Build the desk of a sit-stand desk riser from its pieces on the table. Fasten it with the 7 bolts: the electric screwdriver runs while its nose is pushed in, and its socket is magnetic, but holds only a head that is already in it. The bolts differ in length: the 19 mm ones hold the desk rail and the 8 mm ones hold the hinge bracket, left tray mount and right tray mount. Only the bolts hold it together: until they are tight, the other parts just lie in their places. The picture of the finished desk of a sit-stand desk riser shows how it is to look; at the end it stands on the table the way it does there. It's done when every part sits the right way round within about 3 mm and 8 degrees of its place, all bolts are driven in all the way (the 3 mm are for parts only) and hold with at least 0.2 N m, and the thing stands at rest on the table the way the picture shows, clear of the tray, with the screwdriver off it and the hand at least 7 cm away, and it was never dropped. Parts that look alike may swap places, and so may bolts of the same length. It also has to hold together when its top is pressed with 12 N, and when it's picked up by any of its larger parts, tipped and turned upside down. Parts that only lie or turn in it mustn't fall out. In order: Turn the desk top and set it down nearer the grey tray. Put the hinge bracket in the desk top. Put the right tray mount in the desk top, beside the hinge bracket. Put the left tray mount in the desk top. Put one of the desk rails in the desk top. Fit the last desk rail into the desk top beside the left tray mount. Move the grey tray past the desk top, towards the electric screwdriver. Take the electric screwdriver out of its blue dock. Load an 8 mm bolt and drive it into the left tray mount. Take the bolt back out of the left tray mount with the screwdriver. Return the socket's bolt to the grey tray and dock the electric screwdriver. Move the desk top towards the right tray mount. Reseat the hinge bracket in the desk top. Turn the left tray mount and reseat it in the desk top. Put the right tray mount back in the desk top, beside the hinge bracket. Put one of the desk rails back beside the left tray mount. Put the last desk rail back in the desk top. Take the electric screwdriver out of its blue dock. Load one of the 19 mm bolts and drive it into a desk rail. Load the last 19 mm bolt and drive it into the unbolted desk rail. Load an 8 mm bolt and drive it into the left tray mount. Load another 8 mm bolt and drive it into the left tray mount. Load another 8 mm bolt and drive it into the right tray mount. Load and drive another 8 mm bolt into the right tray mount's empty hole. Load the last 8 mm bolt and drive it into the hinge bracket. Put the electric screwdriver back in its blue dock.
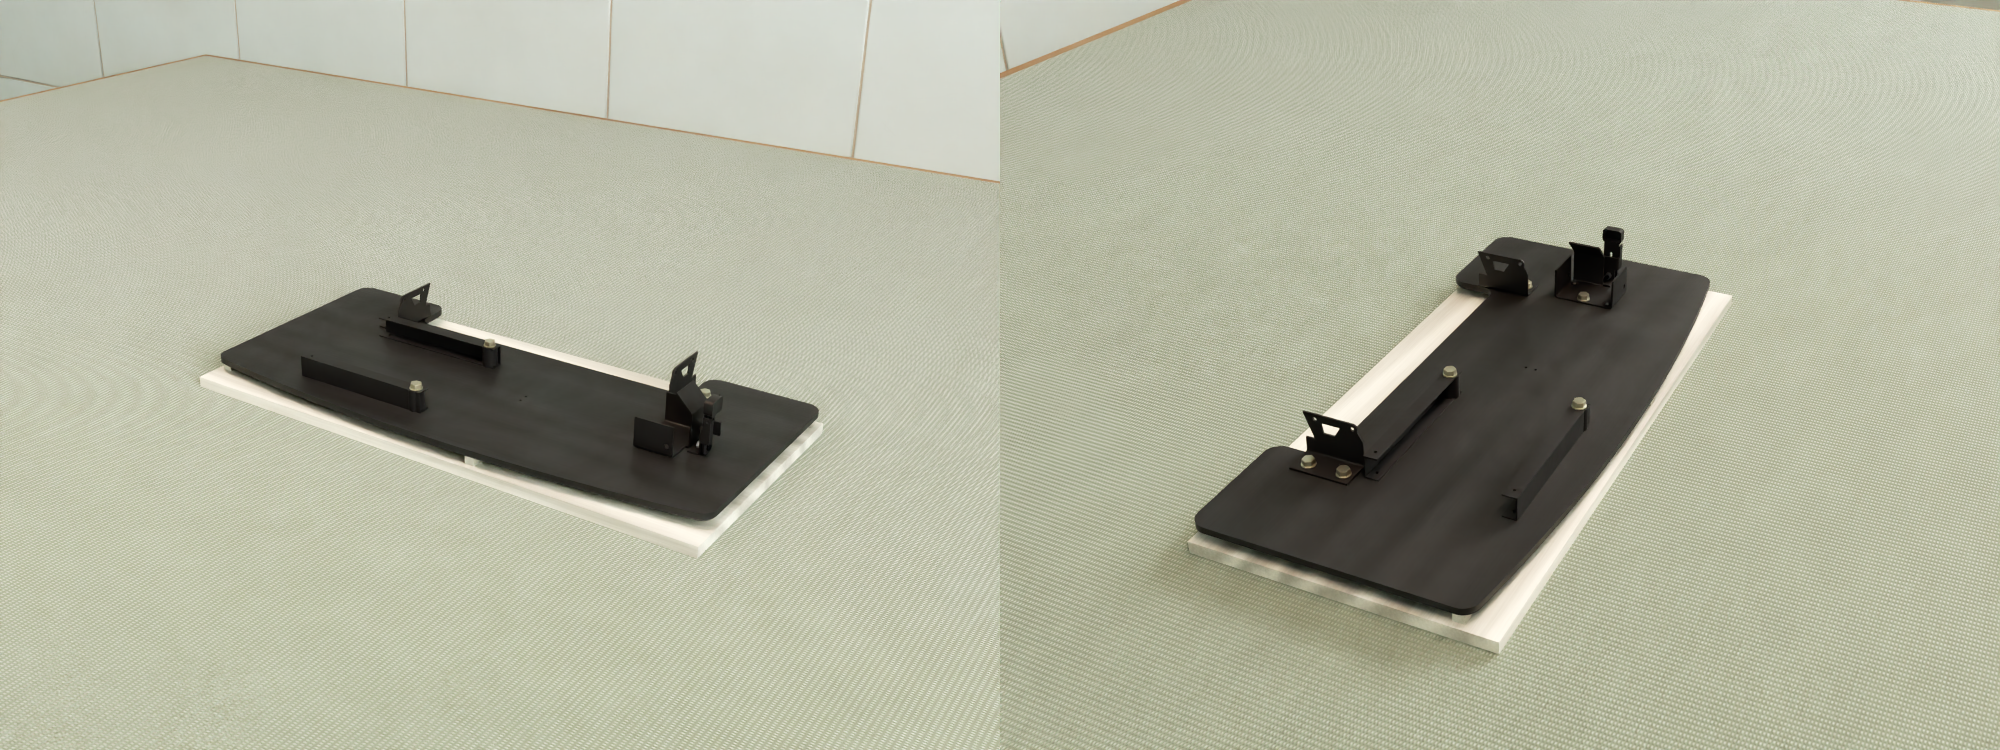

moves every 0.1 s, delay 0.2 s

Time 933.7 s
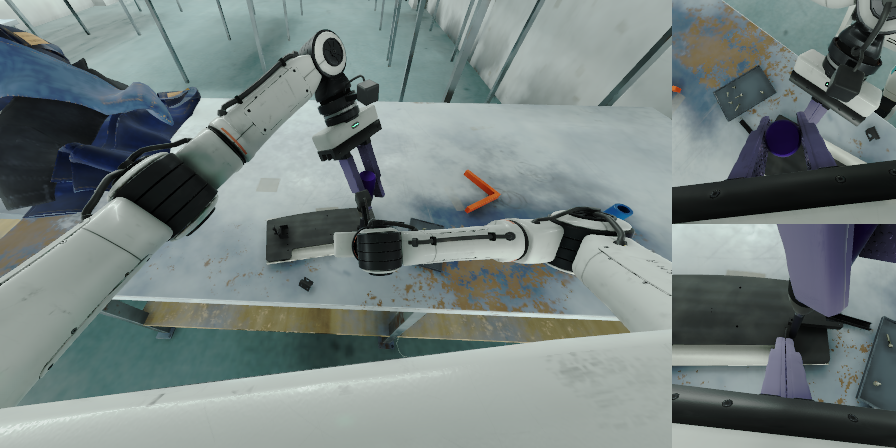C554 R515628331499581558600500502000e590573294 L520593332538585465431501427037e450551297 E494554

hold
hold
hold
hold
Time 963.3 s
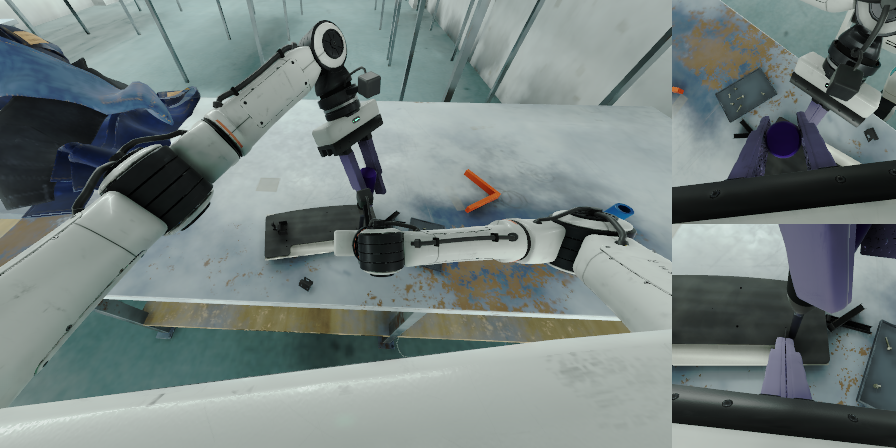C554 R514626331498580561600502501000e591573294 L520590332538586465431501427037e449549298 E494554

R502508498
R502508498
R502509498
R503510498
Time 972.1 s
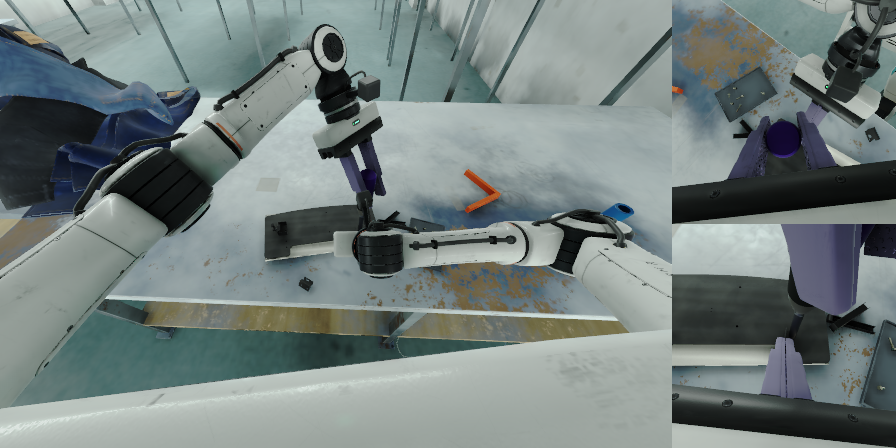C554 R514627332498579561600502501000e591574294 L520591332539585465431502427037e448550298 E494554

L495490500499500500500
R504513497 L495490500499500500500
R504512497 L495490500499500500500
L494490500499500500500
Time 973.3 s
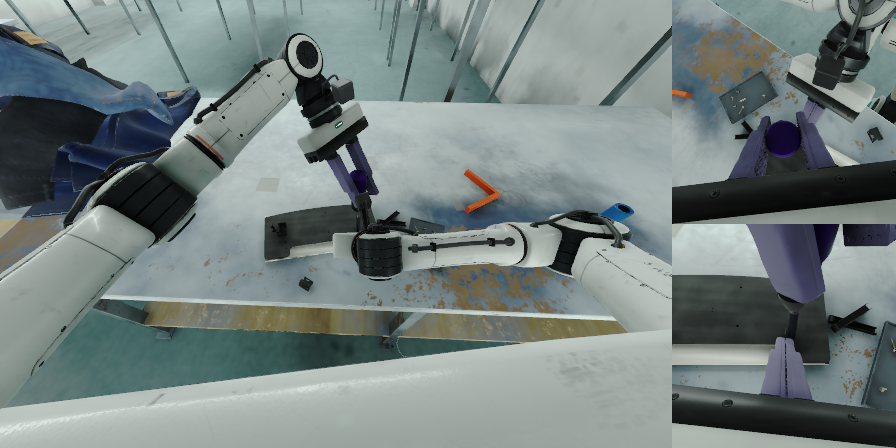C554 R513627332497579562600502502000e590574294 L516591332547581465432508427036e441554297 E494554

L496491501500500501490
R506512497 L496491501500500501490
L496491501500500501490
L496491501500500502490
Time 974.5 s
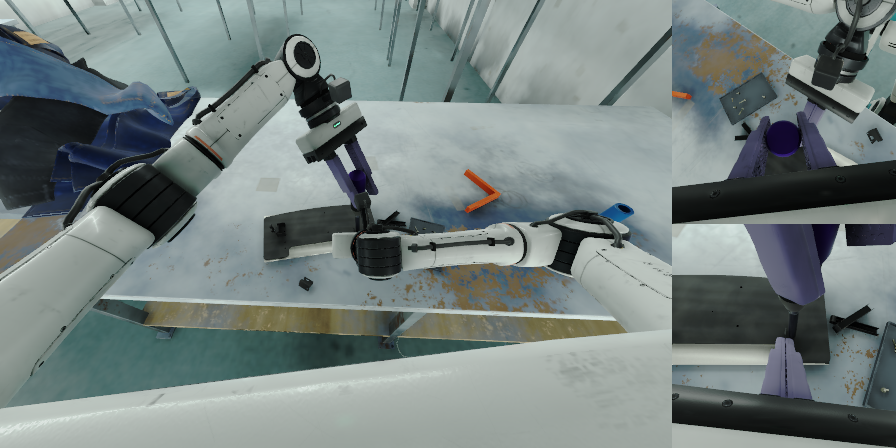C554 R513627332496579562600502503000e590574294 L516591332548580464432508427037e441555297 E494554

L496491502501500501490
L496491502501500501490
L496492502501499502490
hold
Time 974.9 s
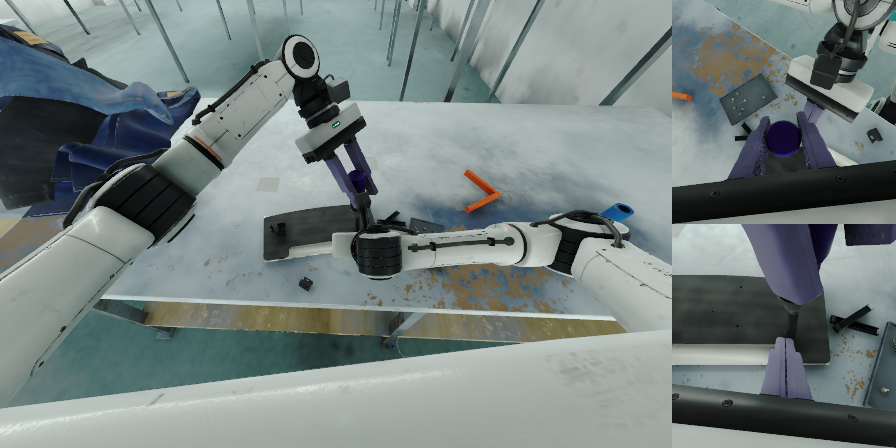C554 R513627332496579562600502503000e590574294 L516591332548580463431508428037e441555297 E494554

L496492502501500502500
hold
hold
hold
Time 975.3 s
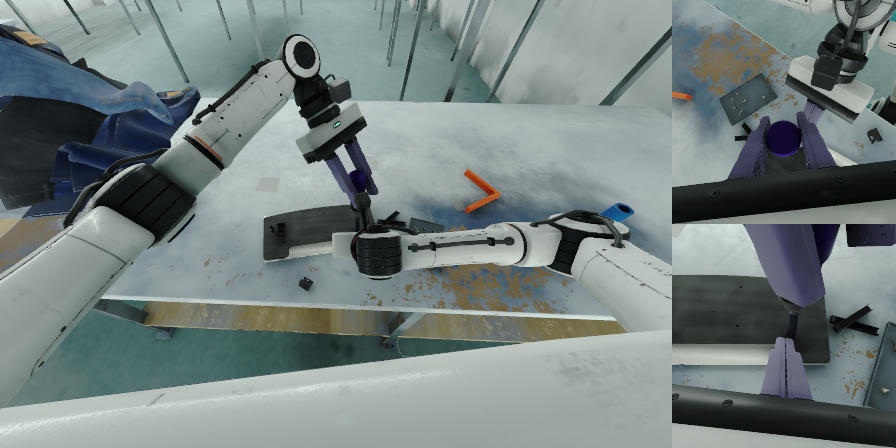C554 R513627332496579562600502503000e590574294 L516591331548580463431508428037e441555297 E494554

hold
hold
L496493502
L496492502
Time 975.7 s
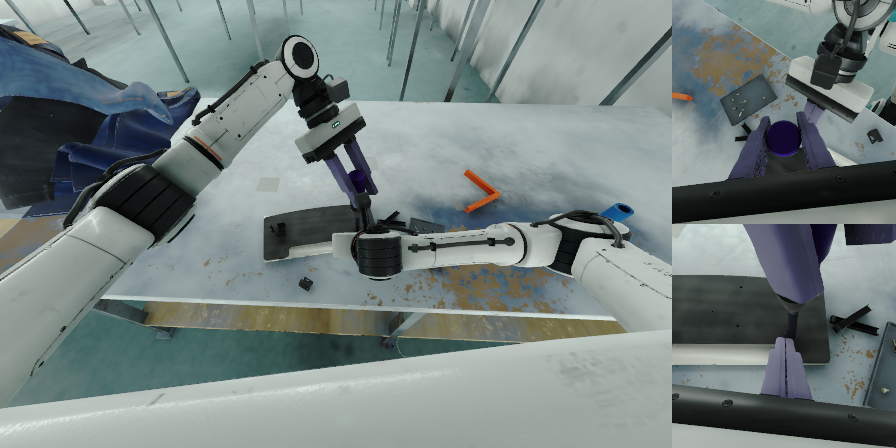C554 R513627332496579562600502503000e590574294 L516591331548580463432508428037e441555297 E494554

hold
L496492502501500503490
L495492503501500502490
L495492502501499502490
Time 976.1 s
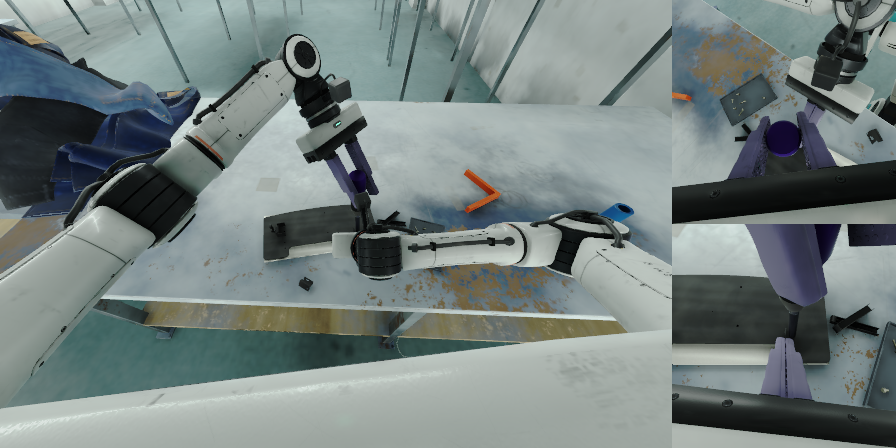C554 R513627332496579562600502503000e590574294 L516591331548580463431508428037e441555297 E494554

L495492502501499502490
hold
hold
hold
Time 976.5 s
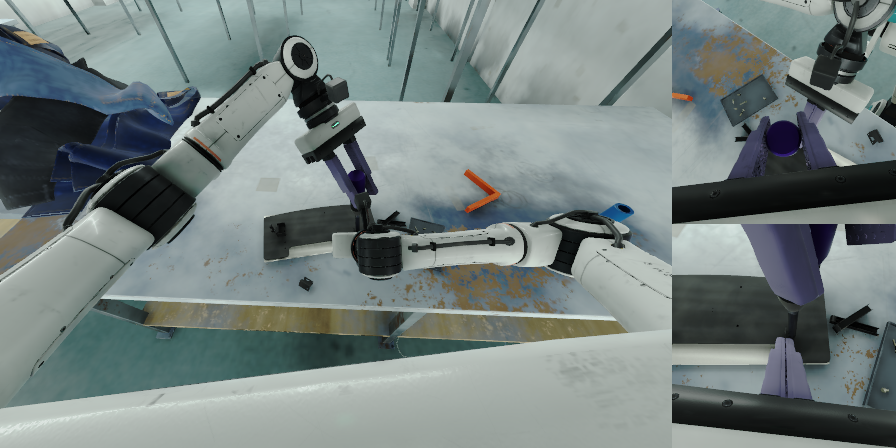C554 R513627332496579562600502503000e590574294 L516590331548579463432508427037e441555297 E494554

hold
hold
hold
hold
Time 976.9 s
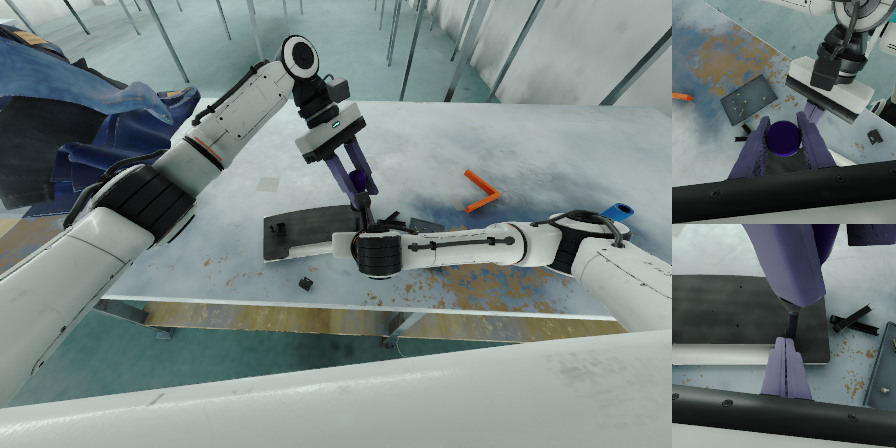C554 R513627332496579561600502503000e590574294 L516590331548579463432508427037e441555297 E494554

hold
hold
hold
hold
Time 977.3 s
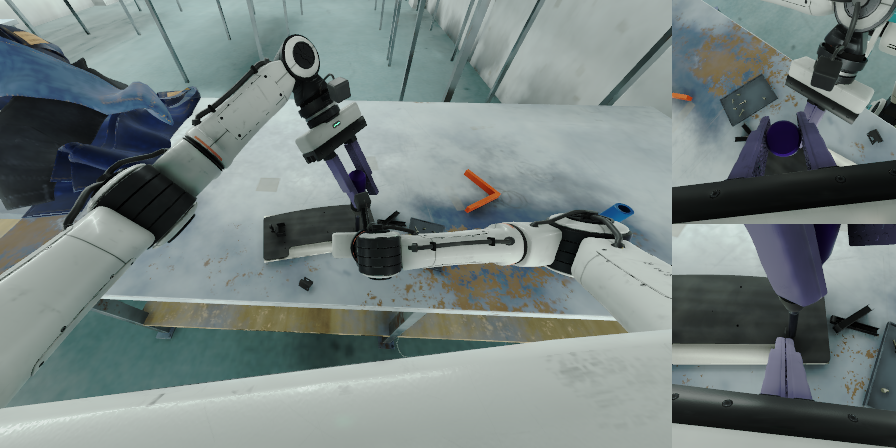C554 R513627332496579562600502503000e590574294 L516590331548580463432508427037e441555297 E494554

hold
hold
hold
hold
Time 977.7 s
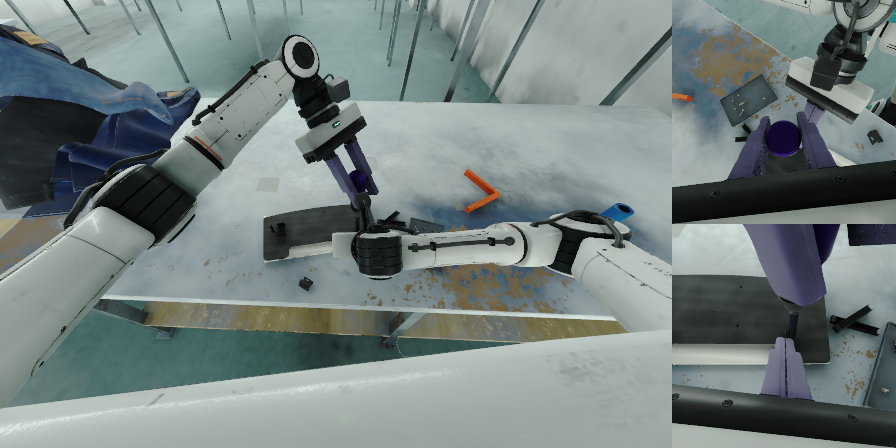C554 R513627332496579562600502503000e590574294 L516590331549579463432508428037e441555297 E494554

hold
L495493503
hold
hold
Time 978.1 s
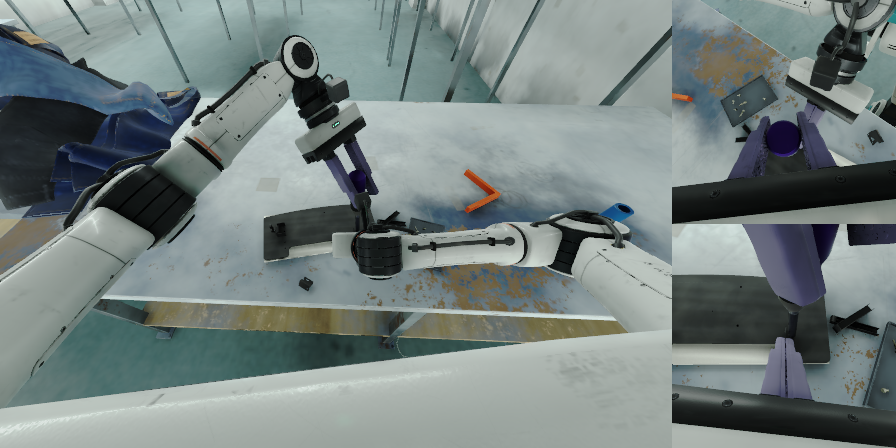C554 R513627332496579561600502503000e590574294 L516590331549579463432508428037e441555297 E494554

hold
hold
hold
hold
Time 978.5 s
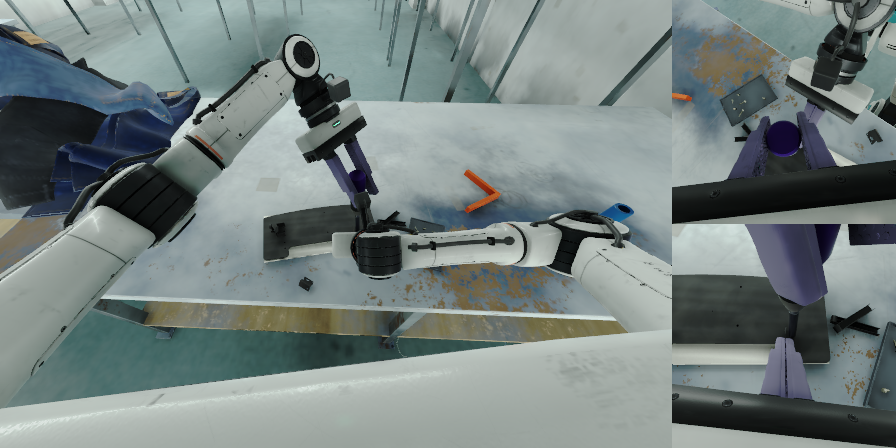C554 R513627332496579561600502503000e590574294 L516590331548580463431508428037e441555297 E494554

hold
hold
hold
hold
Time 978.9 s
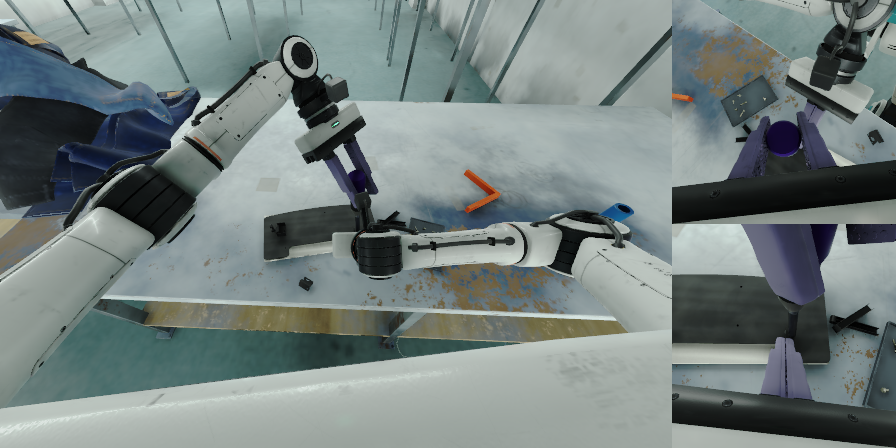C554 R513627332496579561600502503000e590574294 L516590331549579463432508428037e441555297 E494554

hold
hold
hold
hold
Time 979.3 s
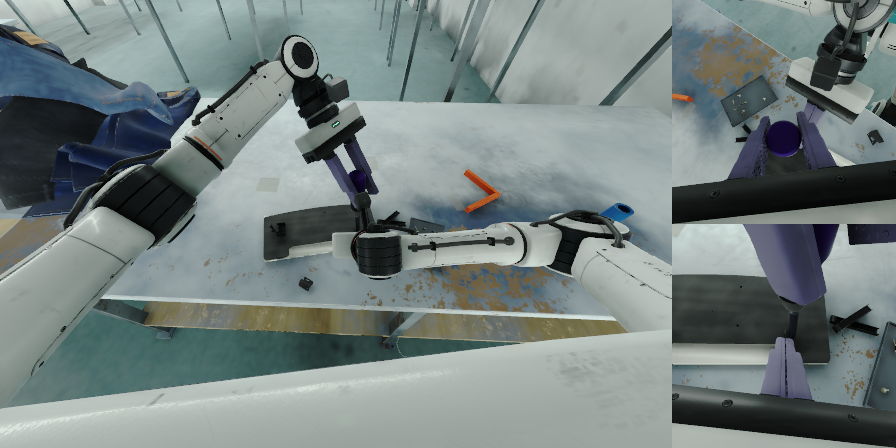C554 R513627332496579562600502503000e590574294 L516590331549579463432508428037e441555297 E494554

hold
hold
hold
hold
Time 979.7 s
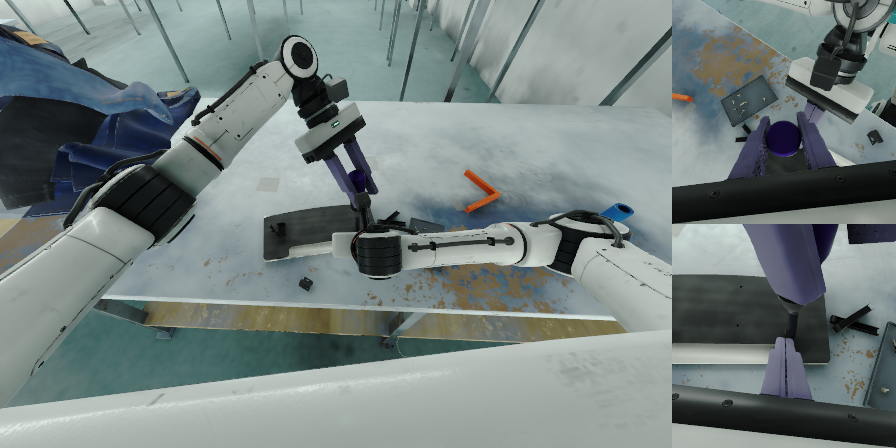C554 R513627332496579561600502503000e590574294 L516590331549579463432508427037e441555297 E494554

hold
hold
hold
L496493503502499503500
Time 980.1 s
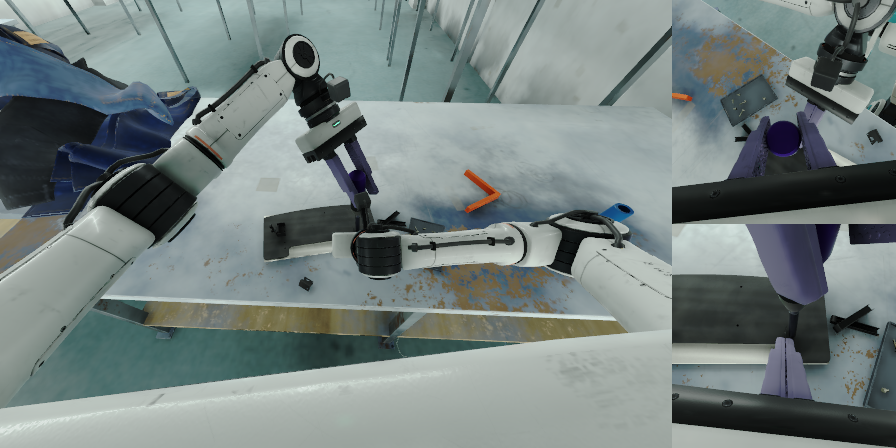C554 R513627332496579561600502503000e590574294 L516590331548579463432508427037e441555297 E494554

L498494502502496504500
L499494503502493505500
L499494503501492505500
L499494503501493504500
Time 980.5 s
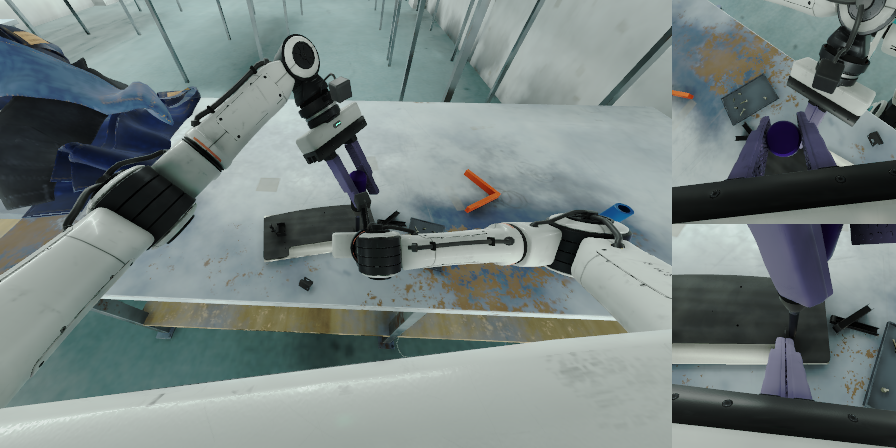C554 R513627332496579561600502503000e590574294 L516590331549580464433508426037e440555297 E494554

L499493503501493505500
L499493503500492505500
L500493503500492505490
L499494502500493506490
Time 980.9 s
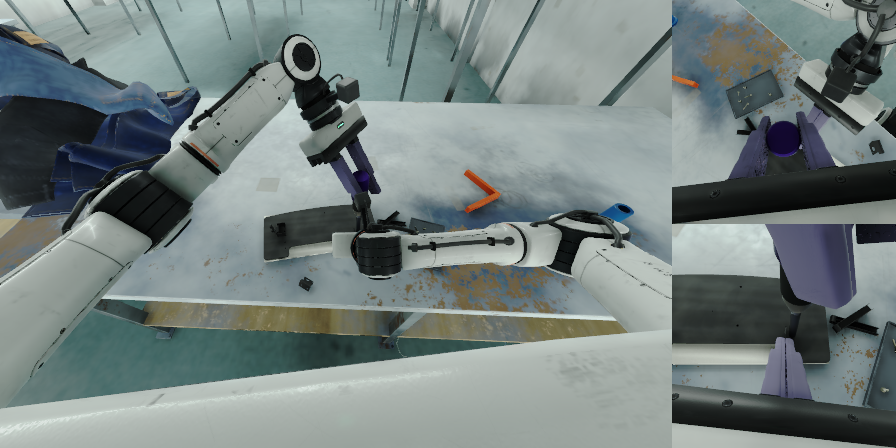C554 R513627332497579561600502503000e590574294 L518590332550581469441506419036e439557297 E494554

L499493503500493506490
L499493503500493506490e498491503
L500493502500493506500
L500494502500493506500
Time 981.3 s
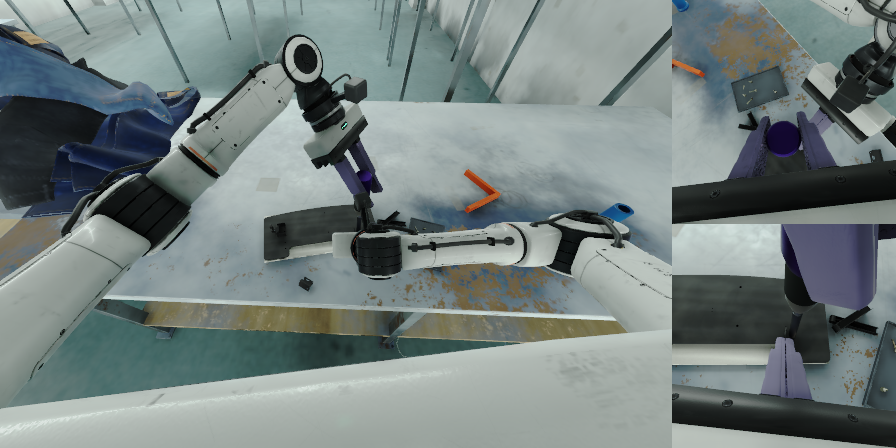C554 R513627332497579561600502503000e590574294 L519590332551582474450504414037e438558296 E494554

L500494502499492507500
L500494502499492507500
L501494502498493507500
L500495502498494507500
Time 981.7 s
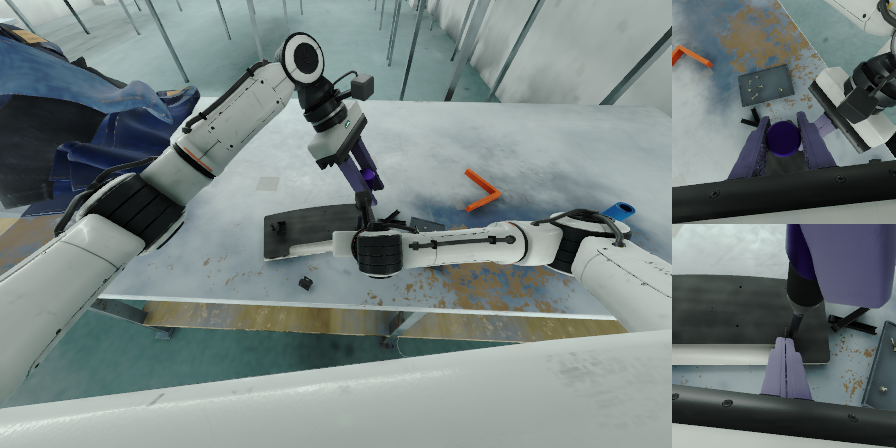C554 R513626332497579561600502502000e590574294 L521589333552583481461503408037e436558296 E494554

hold
hold
hold
hold
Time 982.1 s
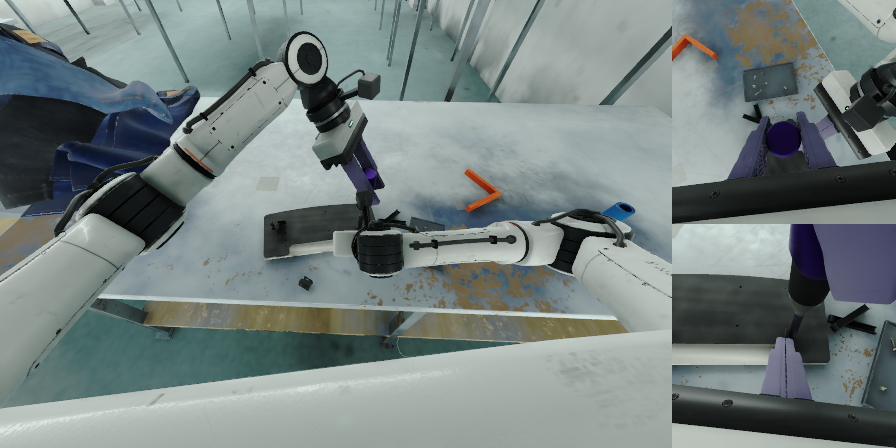C554 R513626332497579561600502502000e591574294 L522589334551584484466502406037e436558296 E494554

hold
L499494499
hold
hold
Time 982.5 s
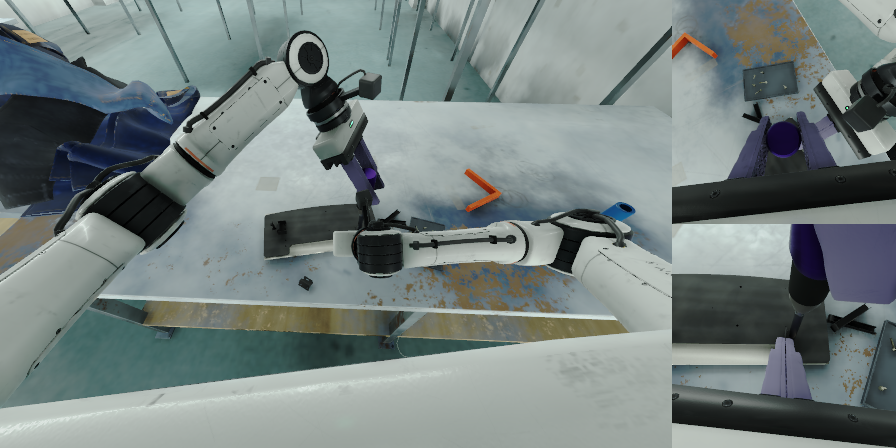C554 R513626332497579561600502502000e590574294 L521590334551585484467502406037e436557296 E494554

hold
hold
hold
hold
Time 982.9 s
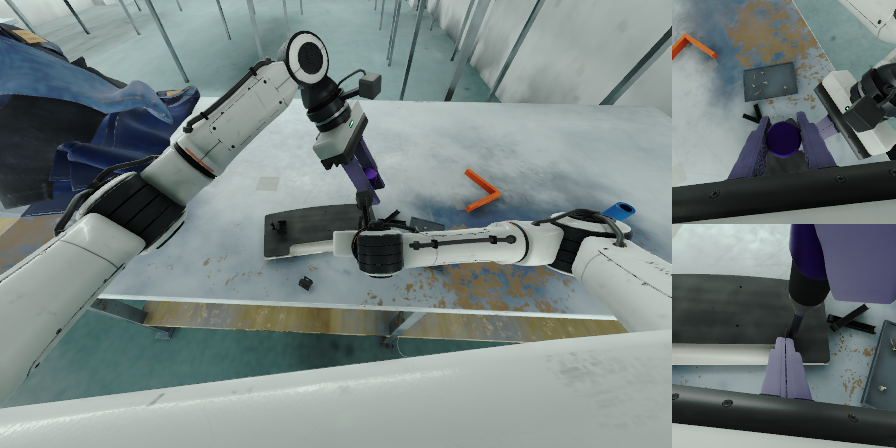C554 R514626332497579561600502501000e591574294 L522589334551585484467502406037e436557296 E494554

L500495500498500506500
L501495500499500507500
L501496499499500507500
L500496499499500507500
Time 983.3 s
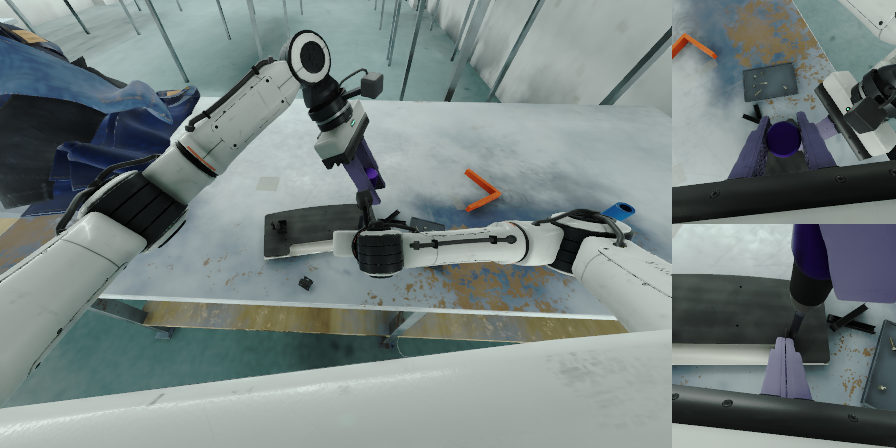C554 R514626332498579561600502501000e591574294 L522589334550585483466501406037e437557297 E494554

L501496500499500507500
L501496500498500507500
L501497500499500508500
R503515497 L502497499
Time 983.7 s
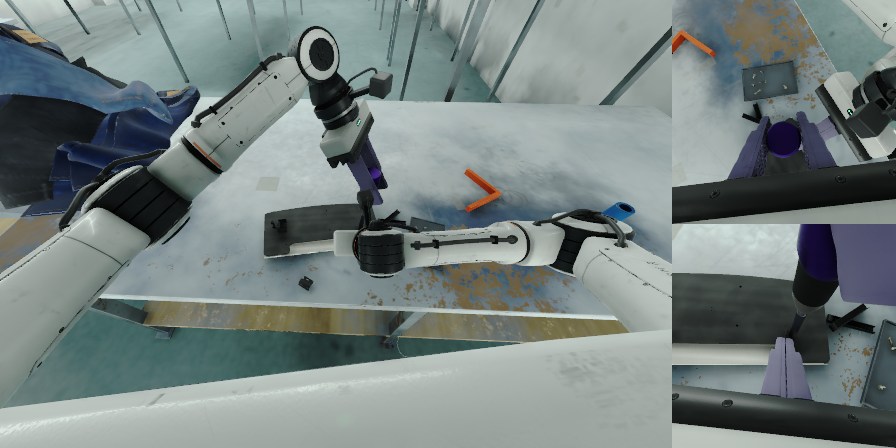C554 R514626332497579562600503501000e591574294 L523589334547587484467500406037e439556297 E494554

L502497499498499507500
L503497499498500507500
L503497499498500507500
hold
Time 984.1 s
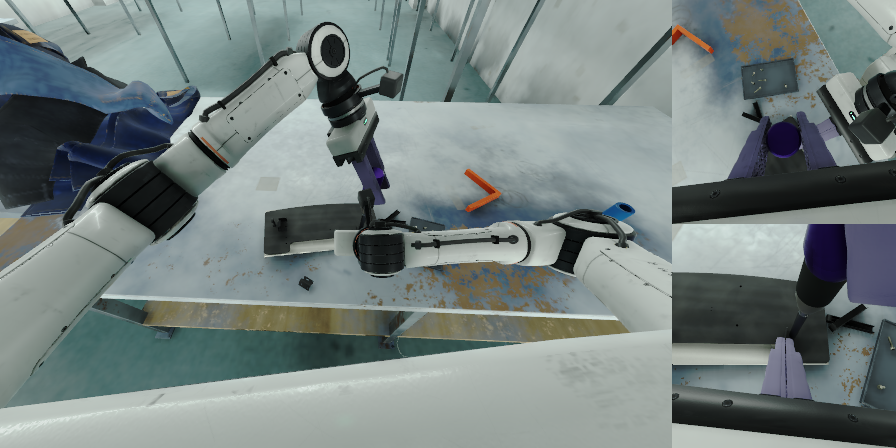C554 R514626332497579562600503500000e591574294 L525590334544589484467500406037e442554298 E494554

hold
hold
hold
hold
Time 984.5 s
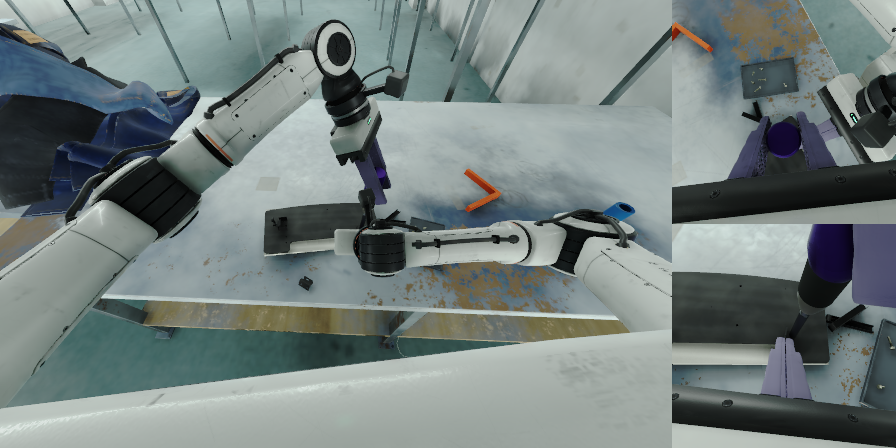C554 R514625332497579561600503500000e591574294 L525590334542589484467499406037e443553298 E494554

hold
hold
hold
hold
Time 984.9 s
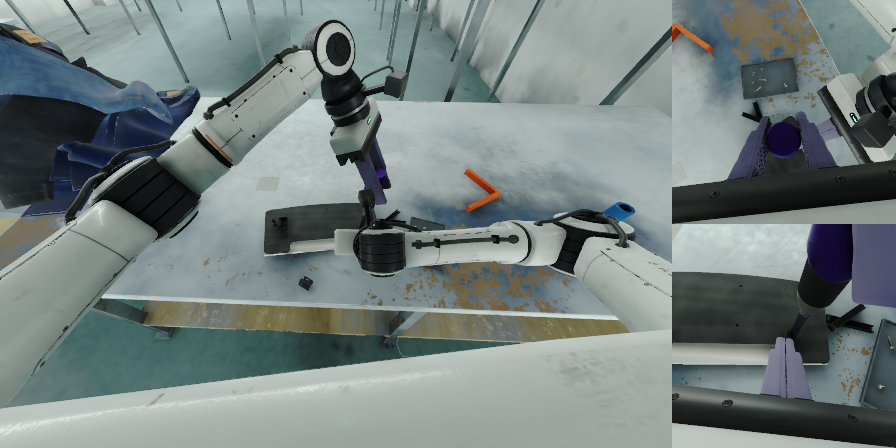C554 R514625332498579561600503500000e591574294 L525590334543589484467499406037e443553298 E494554

hold
hold
L500497498498500505500
hold
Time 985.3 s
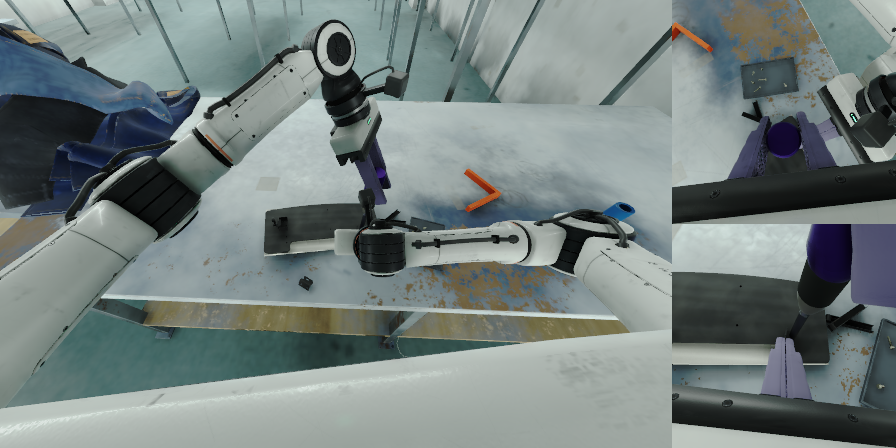C554 R514625332498579561600503500000e591574294 L525590334542589484467499406037e443553298 E494554

hold
hold
hold
hold
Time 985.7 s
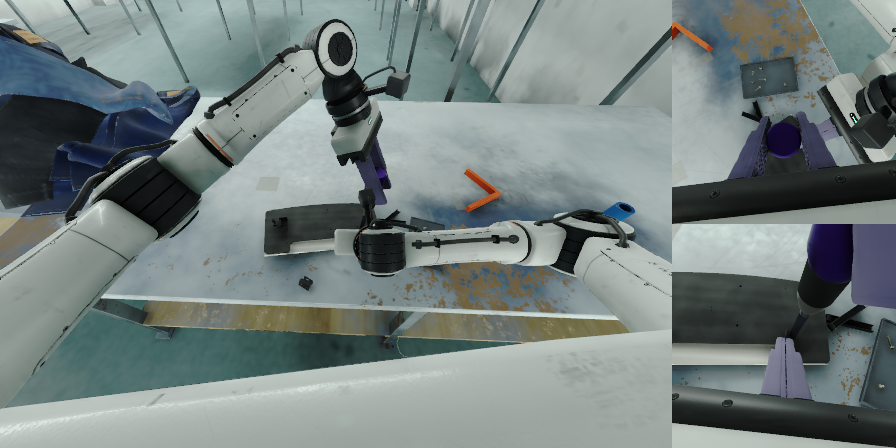C554 R514625332498579561600503500000e591574294 L525590334542590485467499406037e443552298 E494554

L500497499
hold
hold
hold
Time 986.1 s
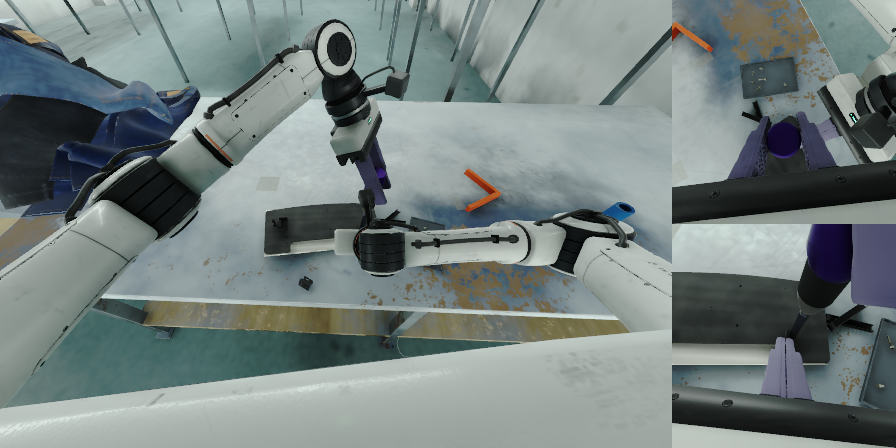C554 R514626332498579561600503499000e591574294 L525590334542590485467499406037e443553298 E494554

hold
hold
hold
hold
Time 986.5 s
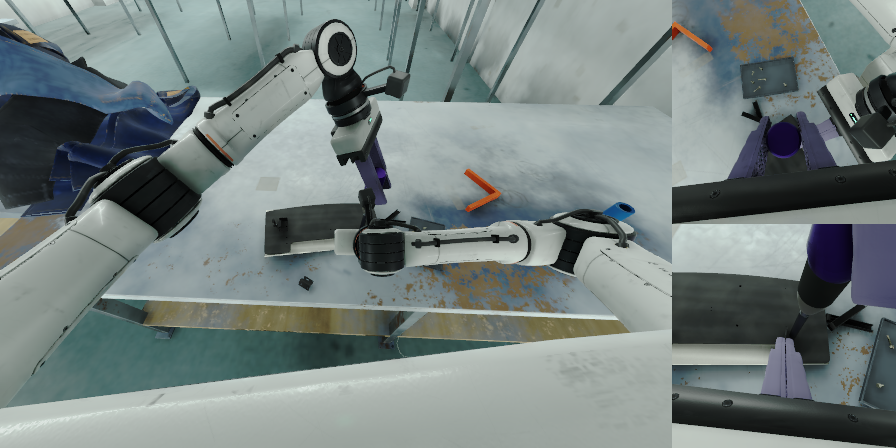C554 R514626332498579561600503499000e591574294 L525590334542590485467499406037e443552298 E494554

hold
hold
hold
hold
